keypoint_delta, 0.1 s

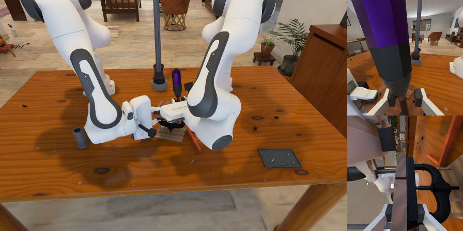R -60 537 671, 89 0 46, 0 100 0, 34. L 28 467 676, -44 7 90, 90 5 44, 28. Camera 669, 1 63 78, 100 -1 0

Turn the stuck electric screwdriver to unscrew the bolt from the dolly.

R499500500500533499500466499 L498494497501510500501516500
